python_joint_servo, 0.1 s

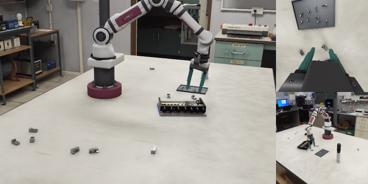R joints -11 50 83 -15 66 -89, 426 95 52, -16 1 -99, 97 -18 -16, 50. Camera 661 -1350 532, -32 89 -33, 94 34 1
arm.servo_j([-0.192, 0.872, 1.448, -0.257, 1.154, -1.546])
arm.gripper.move(0.050)

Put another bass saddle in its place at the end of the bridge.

arm.servo_j([-0.225, 0.881, 1.434, -0.329, 1.175, -1.201])
